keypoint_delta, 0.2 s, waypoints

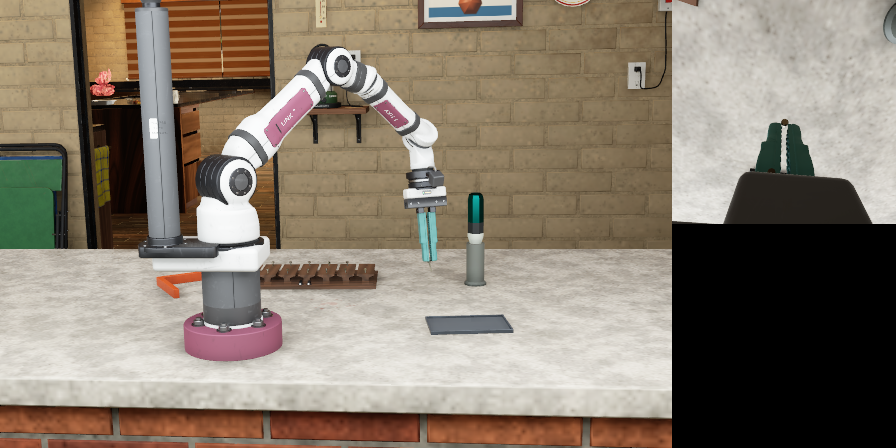R 181 395 1767, 6 98 -18, 99 -3 14, 5. Camera 487, 0 18 98, 100 2 0

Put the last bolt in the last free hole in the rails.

R480497523496504539487505540
